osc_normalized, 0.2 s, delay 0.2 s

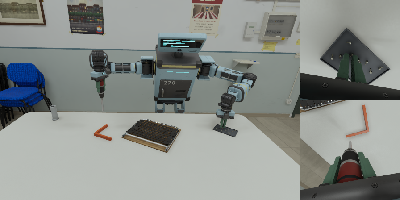R 450 -538 287, 0 1 -100, 89 -46 -1, 37. L 456 296 26, 1 0 -100, 18 98 0, 7. Base. Camera 1504 -263 654, -92 3 -38, 3 100 2

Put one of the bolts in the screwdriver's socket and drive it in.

[0.000, 0.000, 0.000, 0.000, 0.000, 0.000, 0.99, 0.007, -0.004, -0.028, 0.001, 0.000, -0.120, 0.84, 0.000, 0.000, 0.000]
